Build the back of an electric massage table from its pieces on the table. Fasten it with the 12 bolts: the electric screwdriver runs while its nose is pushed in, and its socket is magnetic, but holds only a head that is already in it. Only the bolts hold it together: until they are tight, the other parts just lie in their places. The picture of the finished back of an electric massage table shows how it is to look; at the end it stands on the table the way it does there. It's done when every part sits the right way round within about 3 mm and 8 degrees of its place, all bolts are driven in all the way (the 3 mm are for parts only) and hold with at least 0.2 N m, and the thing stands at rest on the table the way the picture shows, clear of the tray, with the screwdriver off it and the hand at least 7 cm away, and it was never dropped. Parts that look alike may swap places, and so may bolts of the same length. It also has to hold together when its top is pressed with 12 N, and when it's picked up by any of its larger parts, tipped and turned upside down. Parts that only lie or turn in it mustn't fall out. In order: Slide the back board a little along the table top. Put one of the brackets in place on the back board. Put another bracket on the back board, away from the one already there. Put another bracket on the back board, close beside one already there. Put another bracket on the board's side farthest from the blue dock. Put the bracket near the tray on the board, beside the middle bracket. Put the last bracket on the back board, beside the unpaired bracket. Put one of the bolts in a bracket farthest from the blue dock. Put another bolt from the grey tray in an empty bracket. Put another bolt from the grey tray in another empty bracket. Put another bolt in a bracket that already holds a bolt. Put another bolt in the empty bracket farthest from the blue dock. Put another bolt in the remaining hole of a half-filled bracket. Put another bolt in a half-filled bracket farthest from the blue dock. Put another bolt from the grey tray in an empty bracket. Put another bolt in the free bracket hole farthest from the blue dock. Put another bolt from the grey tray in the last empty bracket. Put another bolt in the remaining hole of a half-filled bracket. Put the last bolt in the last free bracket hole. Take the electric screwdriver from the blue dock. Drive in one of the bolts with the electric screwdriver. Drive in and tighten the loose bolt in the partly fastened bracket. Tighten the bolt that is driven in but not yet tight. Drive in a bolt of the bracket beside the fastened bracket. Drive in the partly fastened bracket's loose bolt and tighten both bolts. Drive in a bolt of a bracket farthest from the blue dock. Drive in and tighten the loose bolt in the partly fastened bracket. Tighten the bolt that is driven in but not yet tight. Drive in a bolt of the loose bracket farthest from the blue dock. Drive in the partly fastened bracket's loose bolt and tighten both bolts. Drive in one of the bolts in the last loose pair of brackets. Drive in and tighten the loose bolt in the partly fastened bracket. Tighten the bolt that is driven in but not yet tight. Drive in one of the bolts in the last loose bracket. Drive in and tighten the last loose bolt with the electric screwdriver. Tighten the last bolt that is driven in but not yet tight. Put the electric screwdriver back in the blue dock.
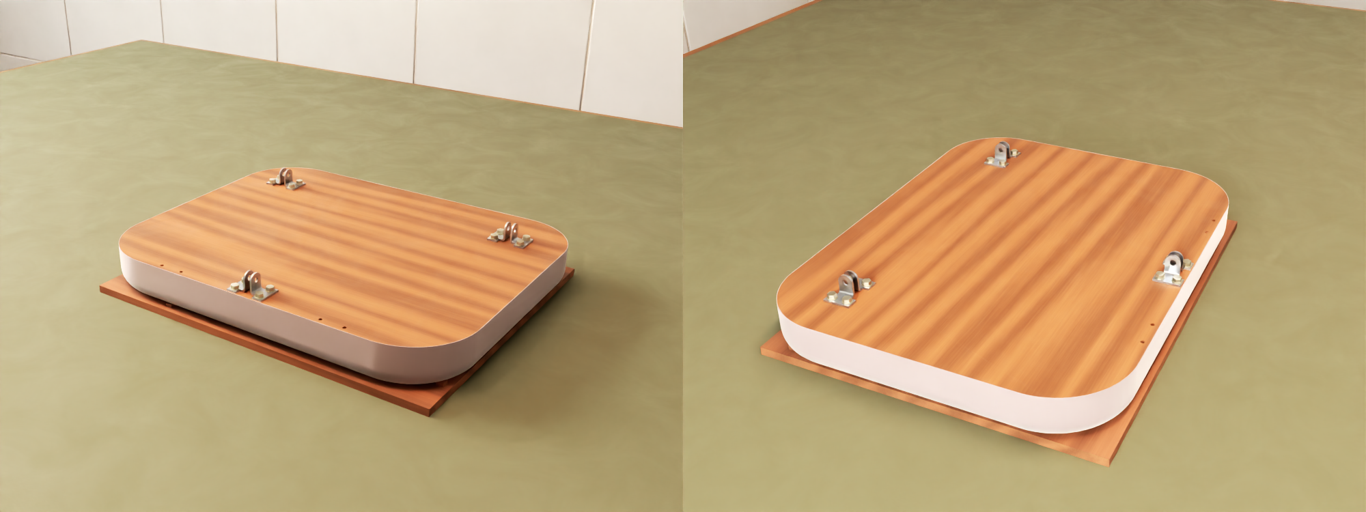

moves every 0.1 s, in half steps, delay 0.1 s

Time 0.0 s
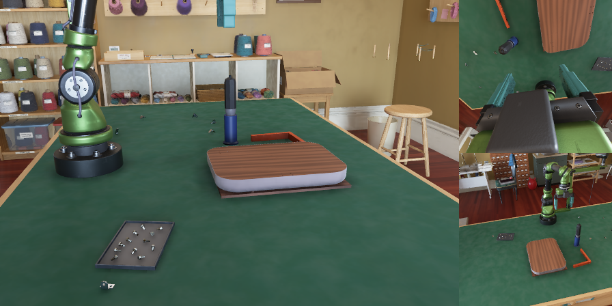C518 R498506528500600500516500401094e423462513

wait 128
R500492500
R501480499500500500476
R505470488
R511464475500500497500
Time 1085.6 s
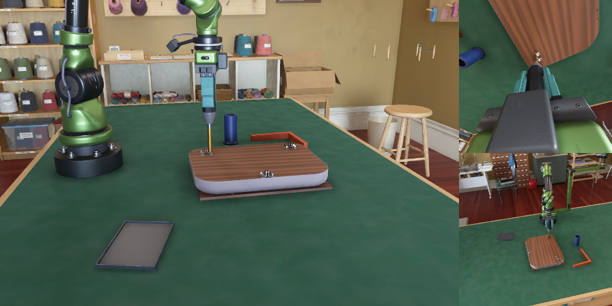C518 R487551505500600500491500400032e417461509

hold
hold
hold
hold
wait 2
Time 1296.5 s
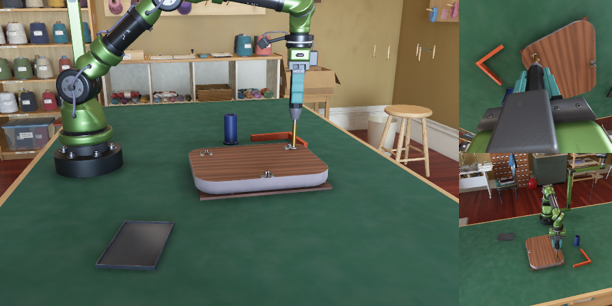C518 R542551512499600500491500400032e465486506

hold
R501498499
hold
R501496499
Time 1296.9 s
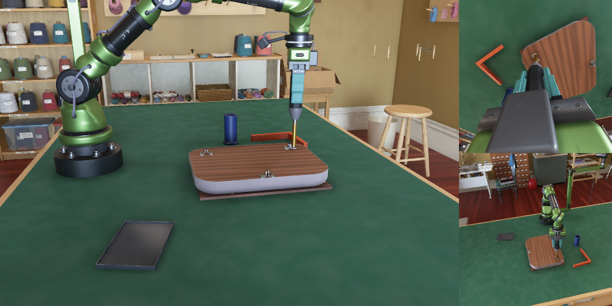C518 R542551512500600500491500400032e465486506

R501494499
R501492499
R503492500
R506492500
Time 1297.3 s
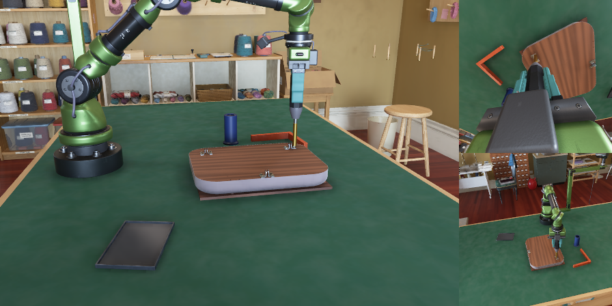C518 R542550512500600500491500400032e465486506

R508494497
R512496495
R515498498
R517500499
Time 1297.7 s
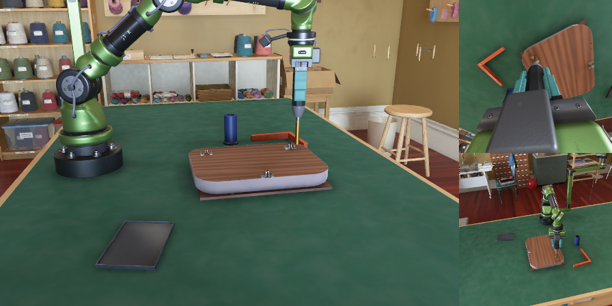C518 R544549511500600500491500400032e467488506

R514498499
R510498498
hold
hold
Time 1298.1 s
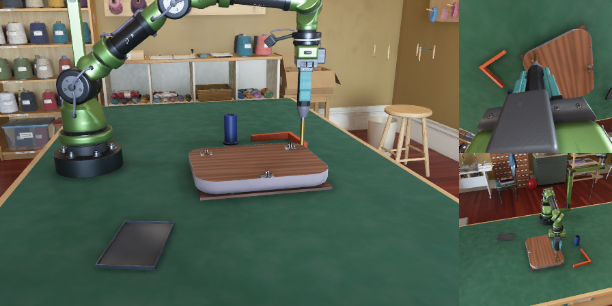C518 R547549511500600500491500400032e469491507

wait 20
R497498500
R496500502
R492498503
R486498504
